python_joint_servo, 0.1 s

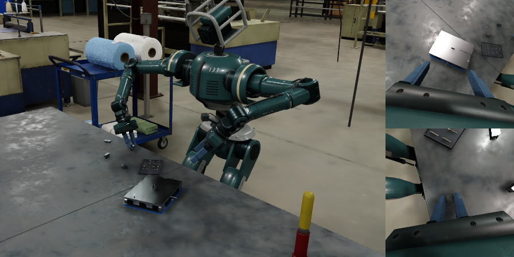R joints 54 80 -88 115 -78 46 -67, 330 -272 26, 3 52 -86, 100 -6 -1, 21. L joints -48 104 37 108 123 -41 -43, 475 299 209, 39 -54 -74, -81 -58 0, 90. Torso joints 373. Base. Camera 1499 1239 816, -68 -64 -34, -69 72 3
right.servo_j([0.942, 1.403, -1.528, 2.001, -1.365, 0.796, -1.162])
right.gripper.move(0.021)
left.servo_j([-0.840, 1.818, 0.648, 1.886, 2.155, -0.712, -0.753])
left.gripper.move(0.090)
torso.move(0.373)
base.move(0.000, 0.000, 0.000)

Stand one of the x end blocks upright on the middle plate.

right.servo_j([1.014, 1.333, -1.535, 2.107, -1.733, 0.985, -0.761])
left.servo_j([-0.840, 1.819, 0.649, 1.885, 2.156, -0.712, -0.754])
